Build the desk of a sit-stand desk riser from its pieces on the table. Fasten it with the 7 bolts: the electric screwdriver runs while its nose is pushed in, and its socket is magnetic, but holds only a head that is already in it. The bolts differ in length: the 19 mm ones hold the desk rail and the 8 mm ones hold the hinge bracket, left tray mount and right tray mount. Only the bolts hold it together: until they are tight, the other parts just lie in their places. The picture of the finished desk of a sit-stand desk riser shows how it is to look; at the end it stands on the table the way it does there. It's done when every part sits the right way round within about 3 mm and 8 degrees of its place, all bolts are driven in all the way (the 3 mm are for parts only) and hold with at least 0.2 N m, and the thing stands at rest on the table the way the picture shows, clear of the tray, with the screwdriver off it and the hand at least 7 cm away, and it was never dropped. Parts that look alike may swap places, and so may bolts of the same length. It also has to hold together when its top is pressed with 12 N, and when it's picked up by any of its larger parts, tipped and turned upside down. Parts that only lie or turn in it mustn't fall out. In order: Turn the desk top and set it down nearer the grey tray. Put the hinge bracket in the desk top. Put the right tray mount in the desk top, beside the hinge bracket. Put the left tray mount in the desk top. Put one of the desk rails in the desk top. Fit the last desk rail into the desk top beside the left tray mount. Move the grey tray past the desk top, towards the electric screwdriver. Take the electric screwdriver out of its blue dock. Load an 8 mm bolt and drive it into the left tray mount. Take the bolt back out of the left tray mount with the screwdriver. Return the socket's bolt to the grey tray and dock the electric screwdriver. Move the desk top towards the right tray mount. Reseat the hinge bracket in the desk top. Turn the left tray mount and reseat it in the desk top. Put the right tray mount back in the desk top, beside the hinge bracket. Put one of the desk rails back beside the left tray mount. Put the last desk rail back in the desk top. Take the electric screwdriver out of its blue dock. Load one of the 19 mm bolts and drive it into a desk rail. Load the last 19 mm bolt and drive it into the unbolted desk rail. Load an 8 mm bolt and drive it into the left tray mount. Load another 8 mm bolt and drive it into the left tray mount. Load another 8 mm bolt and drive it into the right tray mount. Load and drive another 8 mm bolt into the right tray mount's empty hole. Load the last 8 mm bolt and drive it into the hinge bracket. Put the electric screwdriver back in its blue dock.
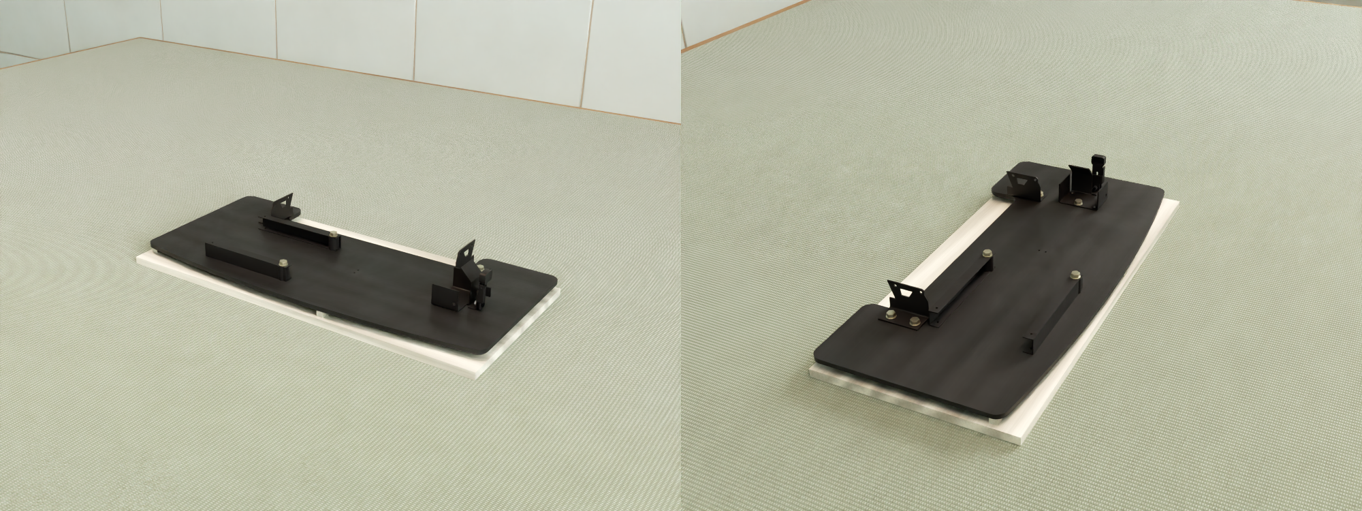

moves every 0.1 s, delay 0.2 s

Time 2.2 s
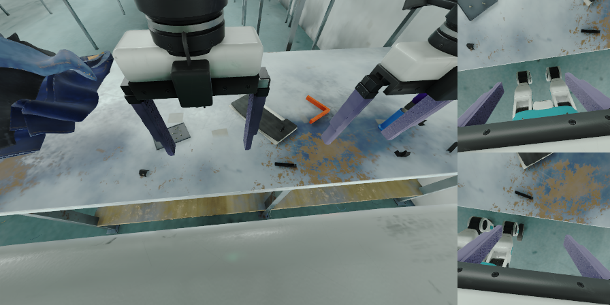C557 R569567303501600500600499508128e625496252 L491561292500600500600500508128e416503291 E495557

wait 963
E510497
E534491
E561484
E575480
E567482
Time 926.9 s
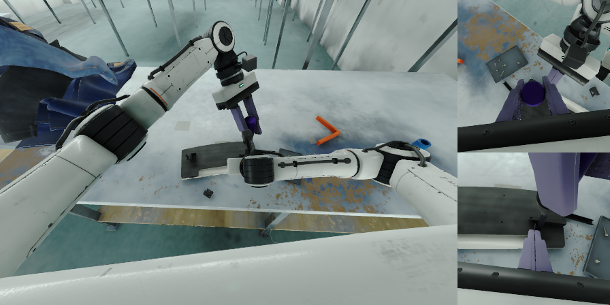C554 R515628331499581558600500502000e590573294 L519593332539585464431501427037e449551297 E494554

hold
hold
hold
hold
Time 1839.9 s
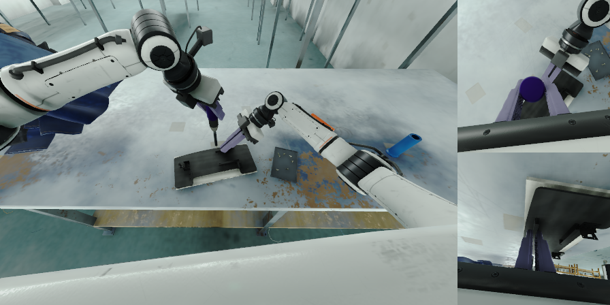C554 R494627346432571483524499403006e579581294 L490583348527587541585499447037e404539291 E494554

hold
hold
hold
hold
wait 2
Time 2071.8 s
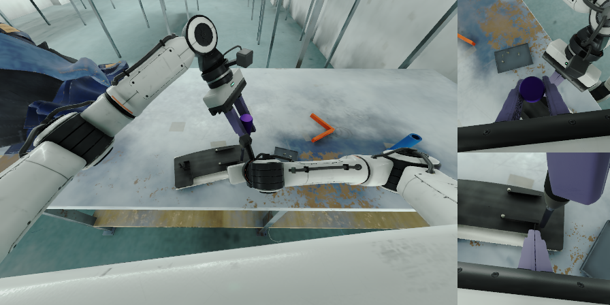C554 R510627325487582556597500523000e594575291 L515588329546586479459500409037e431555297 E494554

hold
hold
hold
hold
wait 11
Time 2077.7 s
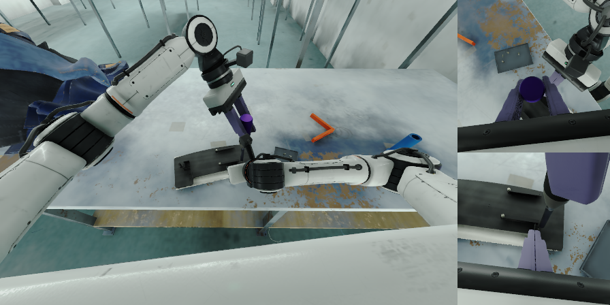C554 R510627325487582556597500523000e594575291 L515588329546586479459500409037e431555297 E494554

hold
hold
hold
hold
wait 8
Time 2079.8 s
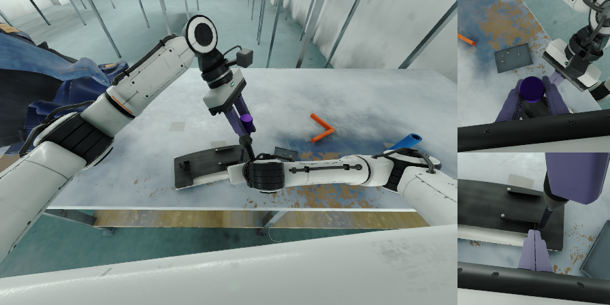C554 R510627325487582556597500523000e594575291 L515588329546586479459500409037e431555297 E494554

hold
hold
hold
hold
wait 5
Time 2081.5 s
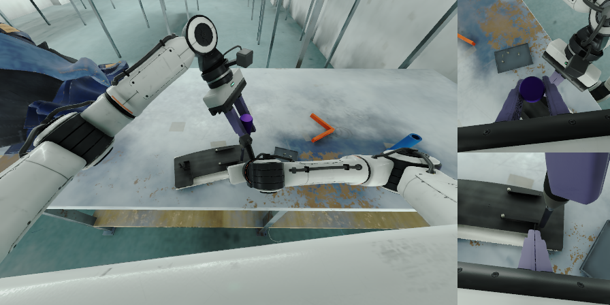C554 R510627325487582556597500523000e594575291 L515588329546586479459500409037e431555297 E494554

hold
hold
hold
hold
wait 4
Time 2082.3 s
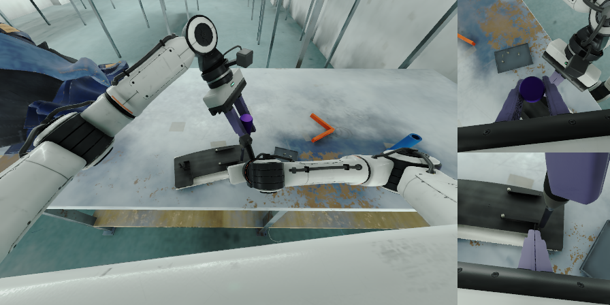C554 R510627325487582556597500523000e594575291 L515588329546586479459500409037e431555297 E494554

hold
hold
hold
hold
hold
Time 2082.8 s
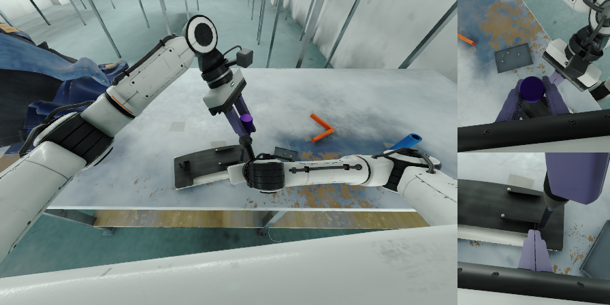C554 R510627325487582556597500523000e594575291 L515588329546586479459500409037e431555297 E494554

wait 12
L499500500
L497501500
L497503500
L499503501
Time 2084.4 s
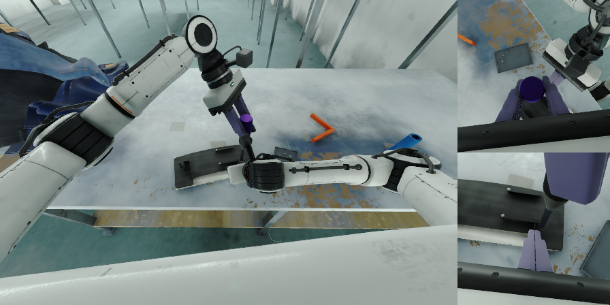C554 R510627325487582556597500523000e594575291 L515588329546586479459500409037e431555297 E494554

L500503500
L500503500
L499502500
L499501500
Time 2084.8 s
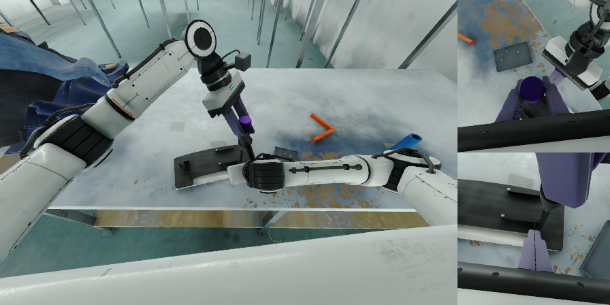C554 R510627325487582556597500523000e594575291 L515590329546586479459500409037e431556296 E494554

hold
L499501500
hold
L500501500
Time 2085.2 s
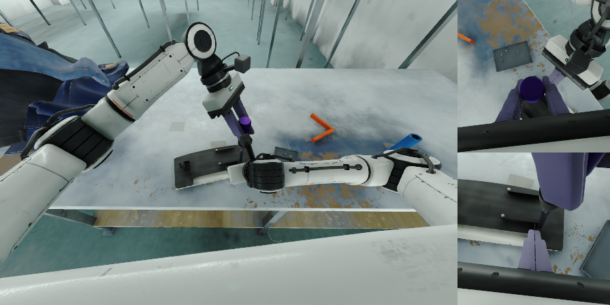C554 R510627325487582556597500523000e594575291 L515591329546586479459500409037e430556296 E494554

hold
L500501499
hold
L499500500
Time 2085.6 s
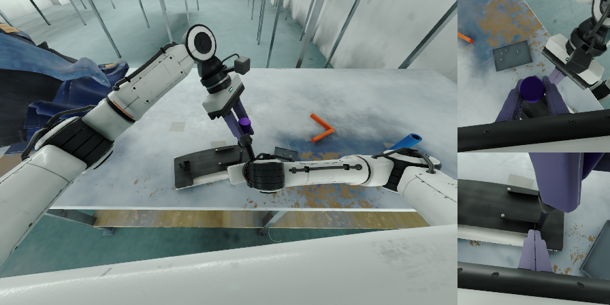C554 R510627325487582556597500523000e594575291 L515591329546586479459500409037e430557296 E494554

L500500500
hold
L500500500
L500501501
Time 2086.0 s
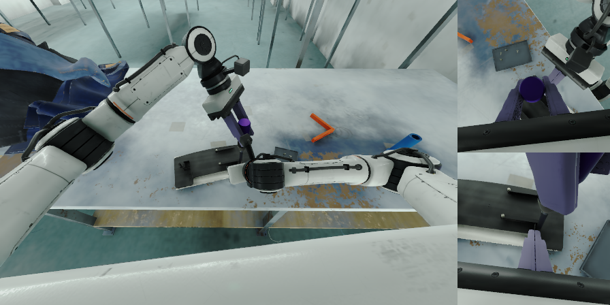C554 R510627325487582556597500523000e594575291 L514592329546586479459500409037e430557296 E494554

hold
L500500500
hold
hold
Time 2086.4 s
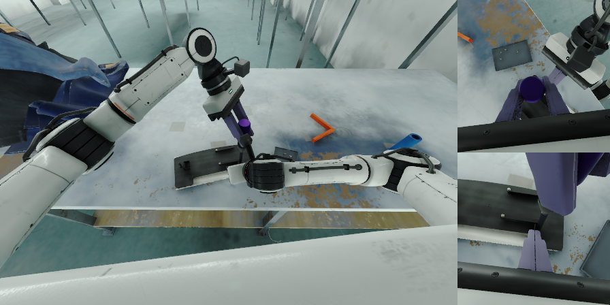C554 R510627325487582556597500523000e594575291 L515593329546586479459500409037e430557296 E494554

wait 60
L500501500
L500504500
L500507500
L500510500
L500511500
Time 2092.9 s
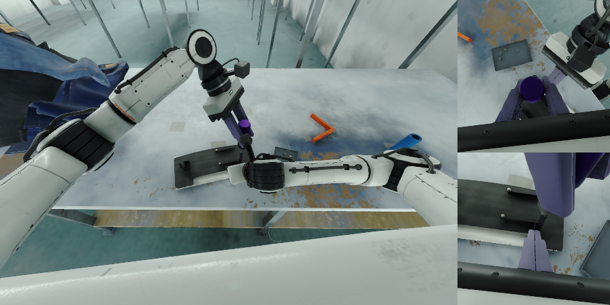C554 R510627325487582556597500523000e594575291 L515593329546586479459500409037e430558296 E494554

L500508500
hold
hold
hold
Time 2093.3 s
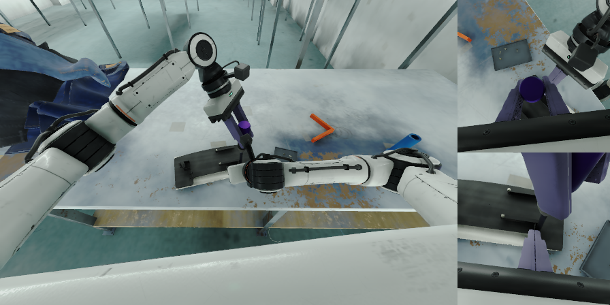C554 R510627326487582556597500523000e594575291 L515594329546586479459500409037e430558296 E494554

hold
hold
hold
hold
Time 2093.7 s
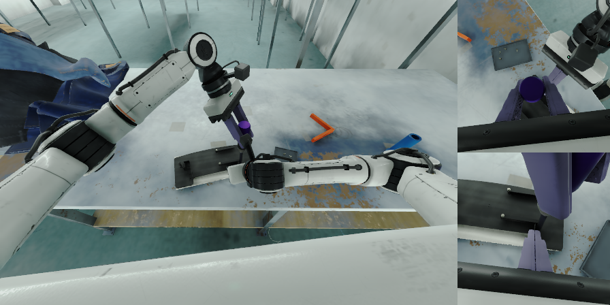C554 R510627326487582556597500523000e594575291 L515594329546586479459500409037e430558296 E494554

hold
hold
L500508500
hold
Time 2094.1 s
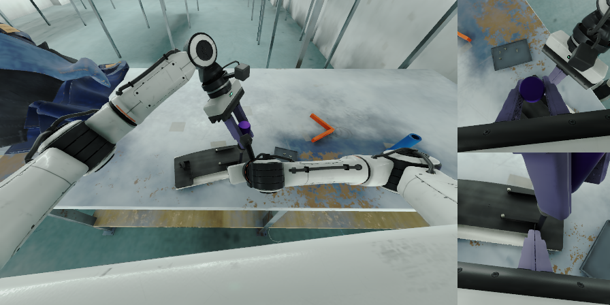C554 R510627325487582556597500523000e594575291 L515595329546587479459500409037e430558296 E494554

hold
hold
hold
L500508500
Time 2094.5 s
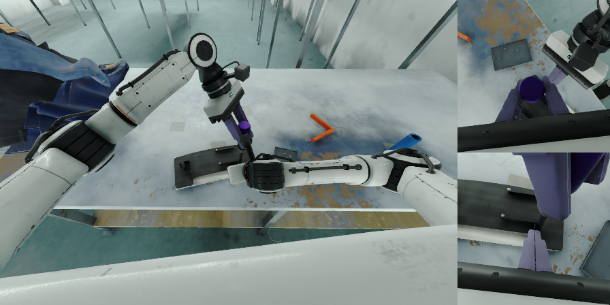C554 R510627326487582556597500523000e594575291 L515595329546586479459500409037e430558296 E494554

hold
hold
hold
hold
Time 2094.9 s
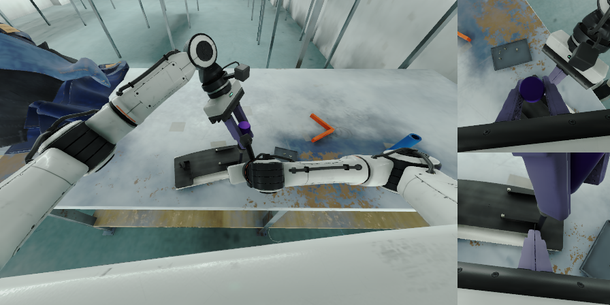C554 R510627326487582556597500523000e594575291 L515595329546586479459500409037e430559296 E494554

hold
L500508500
hold
hold
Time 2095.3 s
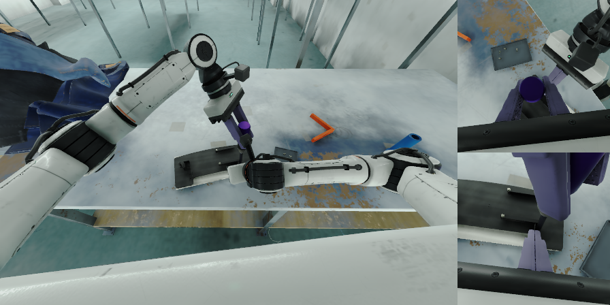C554 R510627325487582556597500523000e594575291 L515595329546586479459500409037e430559296 E494554

hold
hold
hold
hold
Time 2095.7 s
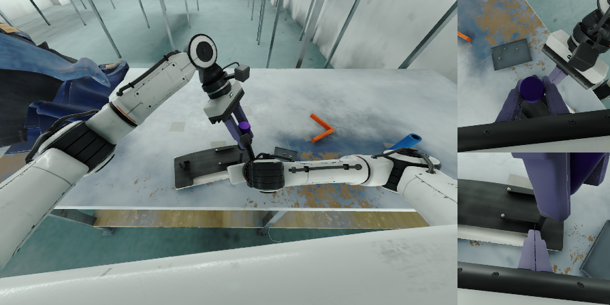C554 R510627325487582556597500523000e594575291 L515595329546586479459500409037e430559296 E494554

L499508500500501500500
hold
hold
hold
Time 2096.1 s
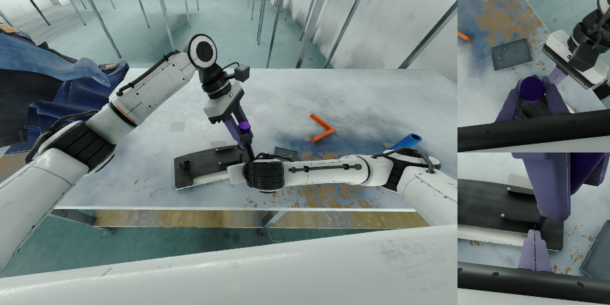C554 R510627325487582556597500523000e594575291 L515595329546586479459500409037e430559296 E494554

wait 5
L500509500
hold
hold
hold
hold
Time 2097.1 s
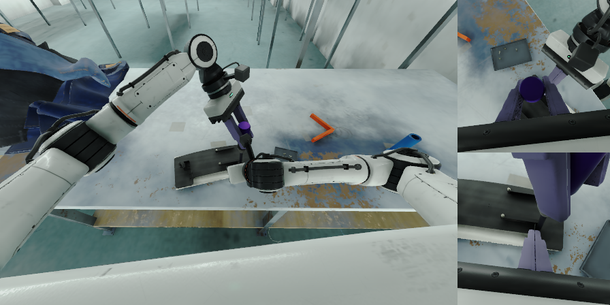C554 R510627326487582556597500523000e594575291 L515595329546587479458500409037e431559296 E494554

hold
hold
Le522535489
hold
hold
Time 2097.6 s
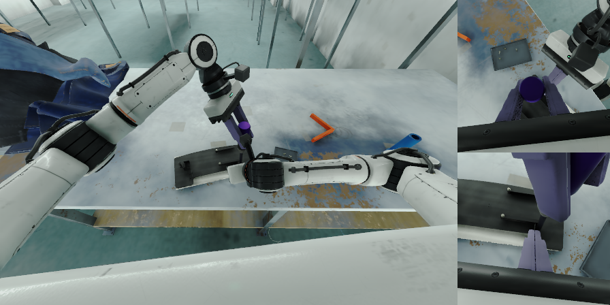C554 R510627326487582556597500523000e594575291 L515595329546587479458500409037e431559296 E494554

hold
hold
hold
L500507500
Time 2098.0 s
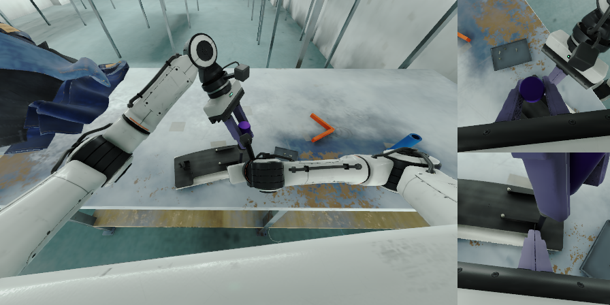C554 R510626326487582556597500523000e594575291 L515595329546586479458500409037e436566294 E494554

L500505500
L500503500
L500500500
L499499500
L499498500
L499499500
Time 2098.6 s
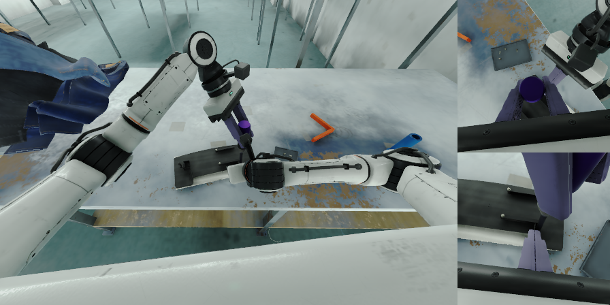C554 R510626325487582556597500523000e594575291 L515594329546586479458500409037e436565294 E494554

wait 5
L500498500
L500496500
L500493500
L500490500
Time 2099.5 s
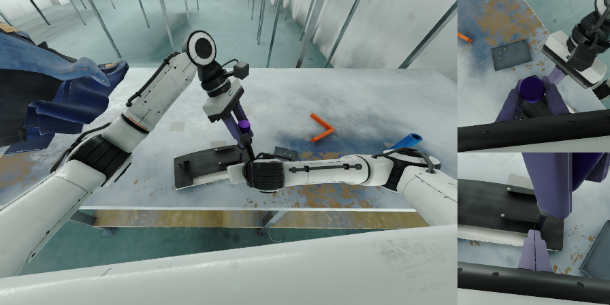C554 R510626325487582556597500523000e594575291 L514594329546586479458500409037e436566293 E494554

L500490500e497491503
L500489499
L500489500e496490503
L500491500
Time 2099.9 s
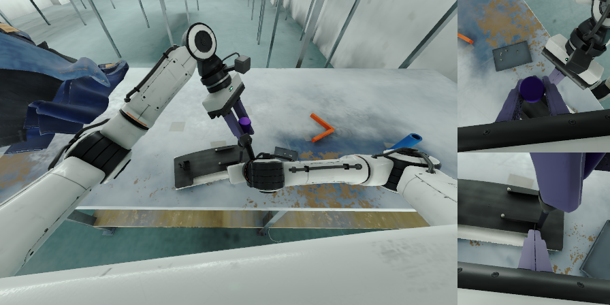C554 R510626325487582556597500523000e594575291 L514590329546586479458500409037e436563294 E494554

L499493500
hold
L500498500
hold
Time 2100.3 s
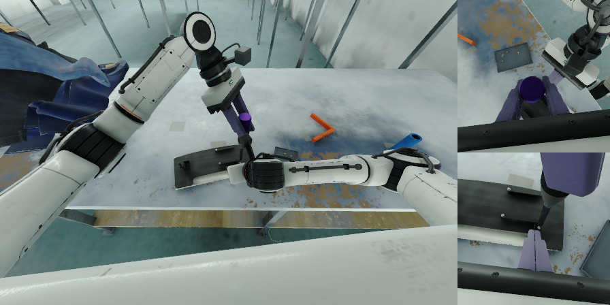C554 R510626325487582556597500523000e594575291 L514587329546587479458500409037e435560295 E494554

hold
hold
L500499500
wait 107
R500500500501500500514
R500500500501500500511
R500500500500500501500
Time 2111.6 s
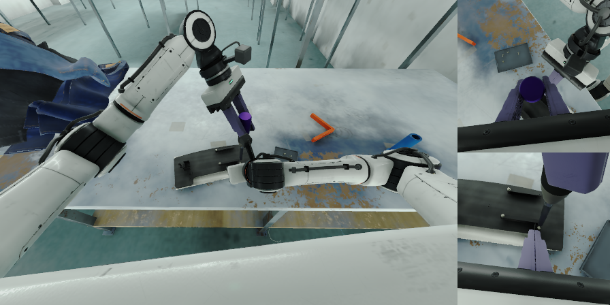C554 R510626325487582556597500523000e594575291 L514587329546586479458500409037e435560295 E494554

hold
R500499500
R501496498
R502493496
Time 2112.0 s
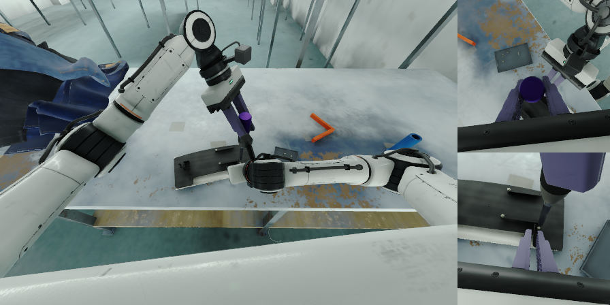C554 R510626325486582556597501523011e595575291 L514587329546586479458500409037e435560295 E494554

R502488492
R504483489500499499500
R515484491496493496500
R528490496491486493504
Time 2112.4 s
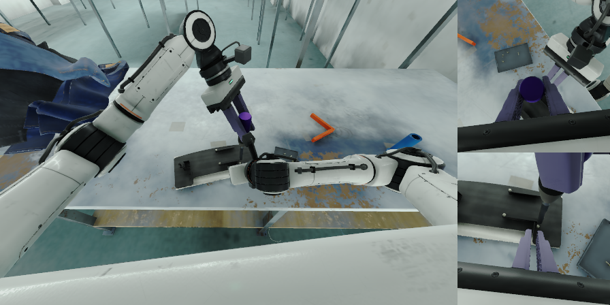C554 R511623323486582556597501523011e595574291 L514587329546586479458500409037e435560295 E494554

R537498501487481490500e540464490
R541504504485478489500
R542505507485477489500
R543504508485476489500
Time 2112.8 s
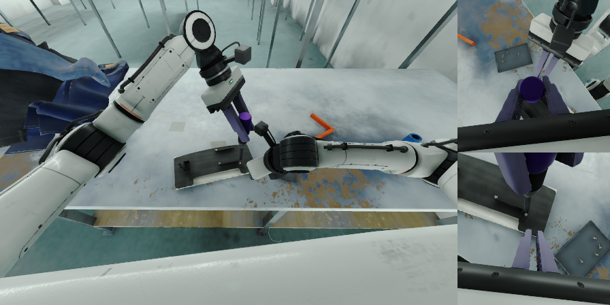C554 R524619322486590540589494545015e607564289 L514587329546586479458500409037e435560295 E494554

R543504508485476489500
R543505508485477489500
R538507507487480489500
R531510505490484491503
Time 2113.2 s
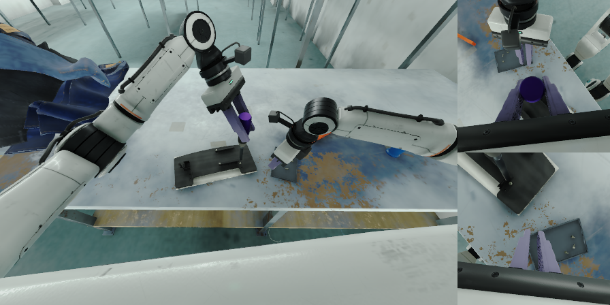C554 R541621325490598517570495572015e616553284 L514587329546586479458500409037e435560295 E494554

R518513503495490495500
R507514501
R501509500
R500503500500500499495
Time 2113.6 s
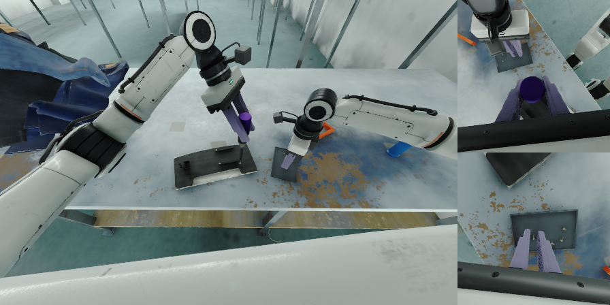C554 R554626327499600500550500587016e616552285 L514587329546587479458500409037e435560295 E494554

hold
hold
R500500500500500500505
hold
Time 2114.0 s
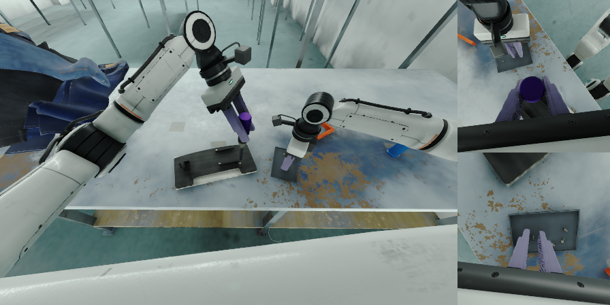C554 R554628327500600500550500587018e615553285 L514587329546586479458500409037e435560295 E494554

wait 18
R500500500500500500497
R500502500500501500506
R500505501
R499506500500501500500
R499506500
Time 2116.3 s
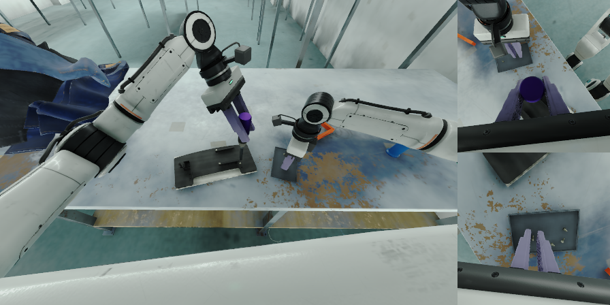C554 R554628328500600500550500587013e615553285 L514587329546586479458500409037e435560295 E494554

R500505500
R501503500
R500503500
R500503500
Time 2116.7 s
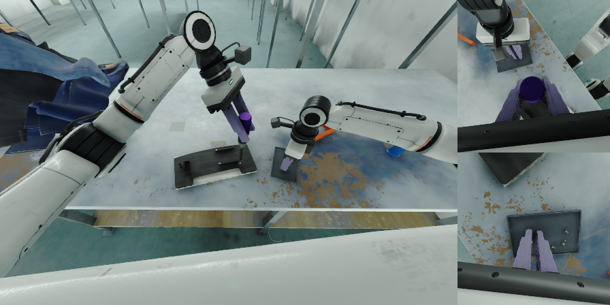C554 R554631328500600500551500586009e615554285 L514587329546586479458500409037e435560295 E494554

R500502500
R500502500
hold
R500501500500500500491
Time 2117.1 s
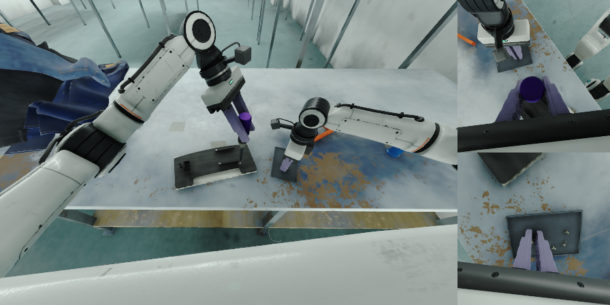C554 R554632328500600500551500586009e615555285 L514587329546586479458500409037e435560296 E494554

hold
hold
hold
hold
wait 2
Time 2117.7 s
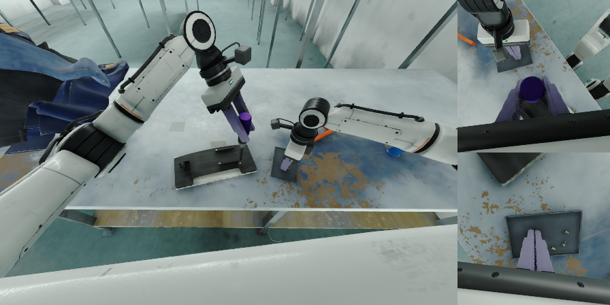C554 R554632328500600500551500586001e615555285 L514587329546586479458500409037e435560295 E494554

hold
hold
hold
hold
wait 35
